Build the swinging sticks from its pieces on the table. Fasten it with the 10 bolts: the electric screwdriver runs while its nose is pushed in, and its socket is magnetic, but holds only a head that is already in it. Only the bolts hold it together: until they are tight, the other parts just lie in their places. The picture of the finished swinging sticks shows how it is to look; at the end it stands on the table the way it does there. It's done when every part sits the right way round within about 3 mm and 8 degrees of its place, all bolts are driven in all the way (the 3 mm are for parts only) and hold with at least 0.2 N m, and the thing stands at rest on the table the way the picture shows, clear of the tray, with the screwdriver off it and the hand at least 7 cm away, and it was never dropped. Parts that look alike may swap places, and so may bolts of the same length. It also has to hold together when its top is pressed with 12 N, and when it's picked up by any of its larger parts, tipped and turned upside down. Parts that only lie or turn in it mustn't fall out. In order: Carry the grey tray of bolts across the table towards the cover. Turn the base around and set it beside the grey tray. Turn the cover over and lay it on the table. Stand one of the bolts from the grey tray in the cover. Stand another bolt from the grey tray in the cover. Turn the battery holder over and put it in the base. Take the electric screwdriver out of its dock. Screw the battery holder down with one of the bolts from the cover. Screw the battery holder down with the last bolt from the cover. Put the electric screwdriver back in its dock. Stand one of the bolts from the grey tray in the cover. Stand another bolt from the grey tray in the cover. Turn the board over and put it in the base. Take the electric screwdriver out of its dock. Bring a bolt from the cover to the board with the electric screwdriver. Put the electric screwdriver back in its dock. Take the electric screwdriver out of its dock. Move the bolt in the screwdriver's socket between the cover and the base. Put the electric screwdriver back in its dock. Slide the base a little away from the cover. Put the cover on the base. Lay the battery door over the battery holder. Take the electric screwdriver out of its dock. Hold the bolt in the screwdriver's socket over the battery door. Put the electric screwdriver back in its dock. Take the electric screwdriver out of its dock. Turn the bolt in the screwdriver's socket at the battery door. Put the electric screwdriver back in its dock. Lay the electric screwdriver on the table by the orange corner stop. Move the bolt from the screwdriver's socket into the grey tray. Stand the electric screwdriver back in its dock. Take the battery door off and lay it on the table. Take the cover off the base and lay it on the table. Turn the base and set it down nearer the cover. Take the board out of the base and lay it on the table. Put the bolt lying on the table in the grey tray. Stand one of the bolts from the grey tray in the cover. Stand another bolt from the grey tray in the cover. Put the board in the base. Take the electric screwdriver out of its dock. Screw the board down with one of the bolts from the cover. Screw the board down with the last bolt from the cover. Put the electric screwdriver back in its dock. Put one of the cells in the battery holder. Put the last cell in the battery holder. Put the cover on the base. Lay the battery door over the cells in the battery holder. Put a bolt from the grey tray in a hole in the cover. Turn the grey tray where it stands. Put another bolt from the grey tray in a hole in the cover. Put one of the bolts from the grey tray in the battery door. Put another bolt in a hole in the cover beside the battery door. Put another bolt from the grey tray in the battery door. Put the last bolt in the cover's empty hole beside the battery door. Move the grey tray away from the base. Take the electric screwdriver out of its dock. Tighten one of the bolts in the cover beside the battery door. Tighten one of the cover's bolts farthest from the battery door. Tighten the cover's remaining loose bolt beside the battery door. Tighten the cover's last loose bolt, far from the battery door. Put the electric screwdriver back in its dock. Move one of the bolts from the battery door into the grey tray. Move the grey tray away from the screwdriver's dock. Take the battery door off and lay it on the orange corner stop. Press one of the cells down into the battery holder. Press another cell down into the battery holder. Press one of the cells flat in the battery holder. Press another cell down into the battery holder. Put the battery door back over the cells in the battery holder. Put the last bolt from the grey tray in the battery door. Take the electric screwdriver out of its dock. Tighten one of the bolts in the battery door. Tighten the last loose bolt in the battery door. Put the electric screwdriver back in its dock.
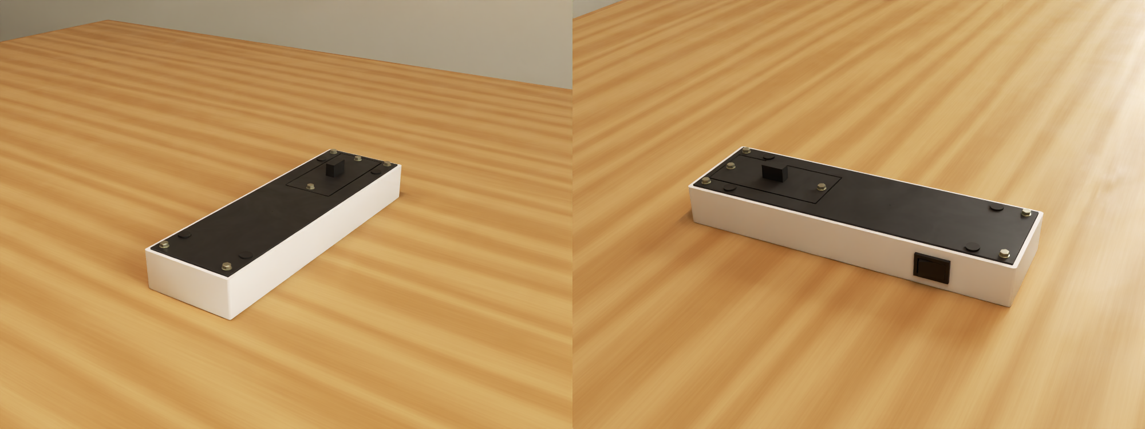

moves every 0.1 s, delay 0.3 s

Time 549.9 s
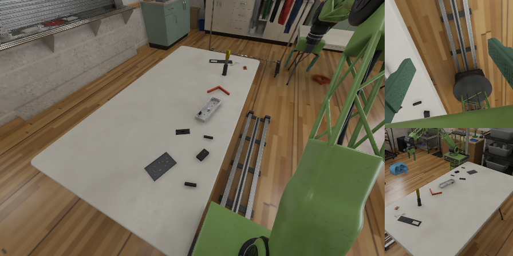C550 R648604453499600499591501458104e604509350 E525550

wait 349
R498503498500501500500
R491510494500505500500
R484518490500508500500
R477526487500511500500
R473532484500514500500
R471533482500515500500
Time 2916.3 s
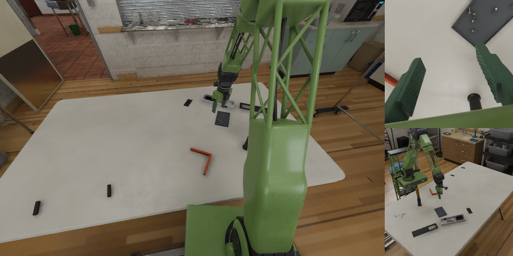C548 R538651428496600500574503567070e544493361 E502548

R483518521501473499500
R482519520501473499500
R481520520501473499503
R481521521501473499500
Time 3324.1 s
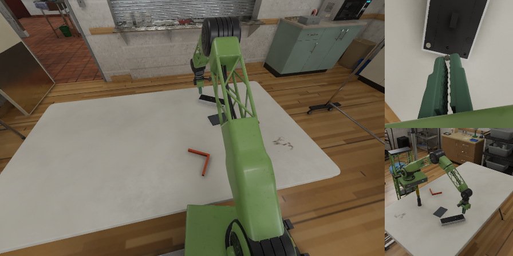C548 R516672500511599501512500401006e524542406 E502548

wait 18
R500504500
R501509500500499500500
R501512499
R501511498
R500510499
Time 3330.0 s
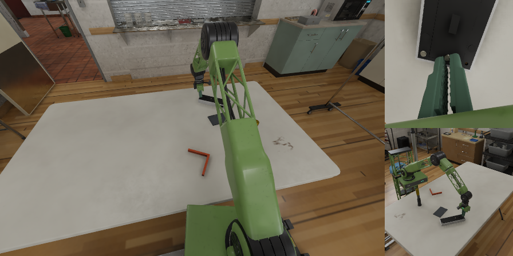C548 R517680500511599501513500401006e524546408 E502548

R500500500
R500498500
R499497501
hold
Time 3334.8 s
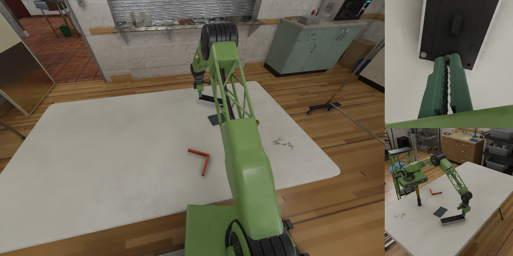C548 R516681501511599501513500401006e523547409 E502548

hold
hold
hold
hold
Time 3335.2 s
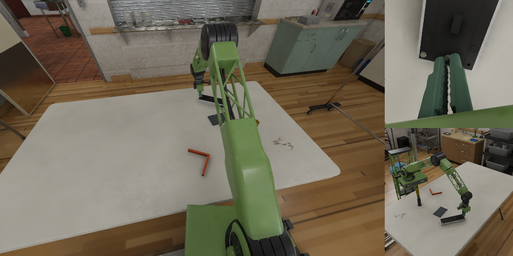C548 R516681501511599501513500401006e523547409 E502548

hold
R500502499
R501503498
hold
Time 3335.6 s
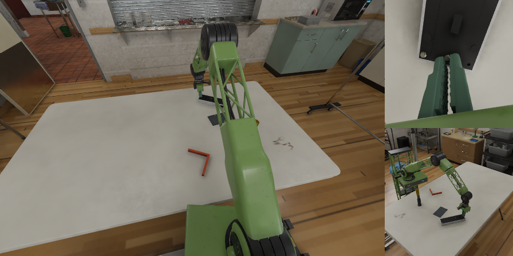C548 R516681501511599501513500401006e523547409 E502548

hold
R500500500
hold
hold
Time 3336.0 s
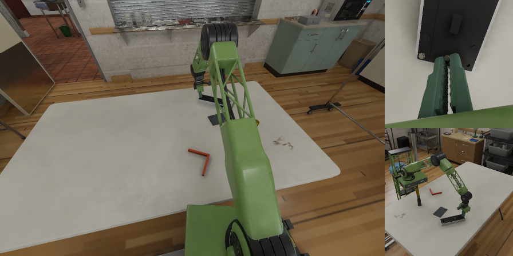C548 R516682500511599501513500401006e524547409 E502548

hold
hold
hold
hold
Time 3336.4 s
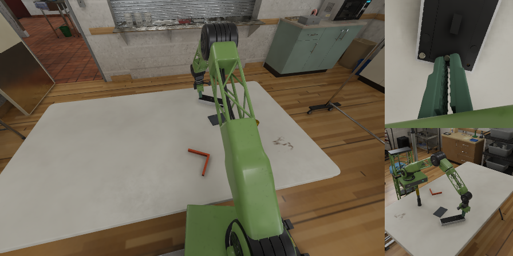C548 R516682500511599501513500401006e523547409 E502548

hold
hold
hold
hold
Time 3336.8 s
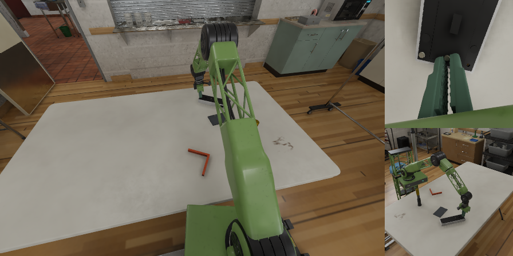C548 R516682500511599501513500401006e523547409 E502548

hold
hold
hold
hold
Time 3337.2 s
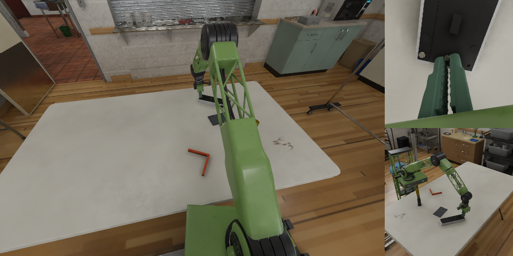C548 R516682500511599501513500401006e523547409 E502548

hold
hold
hold
hold
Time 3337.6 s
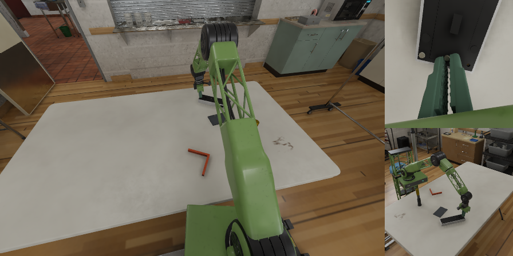C548 R516682500511599501513500401006e523547409 E502548

hold
hold
hold
hold
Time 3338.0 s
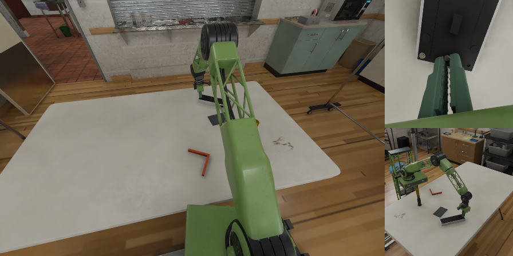C548 R516682500511599501513500401006e523547409 E502548

hold
hold
hold
hold
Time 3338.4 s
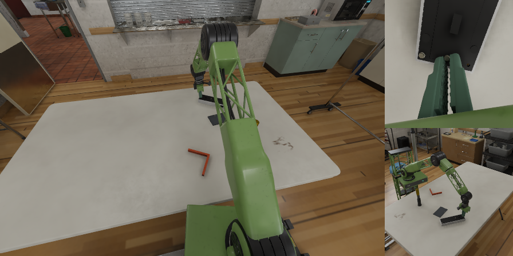C548 R516682500511599501513500401006e523547409 E502548

hold
hold
R500500500501499500514
R500500500501499500505
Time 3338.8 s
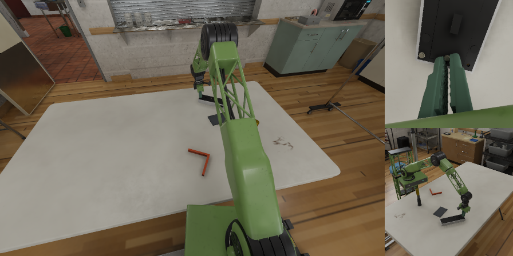C548 R516682500511599501513500401006e523547409 E502548

hold
hold
R501496500
R501485498
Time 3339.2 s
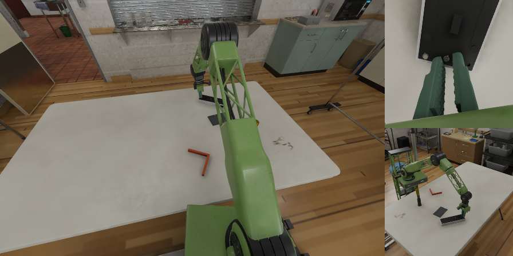C548 R516681500511599502514501401011e523547409 E502548

R504479491499496500500
R509486476498488501500
R514497463497482502500
R517500455497478503500
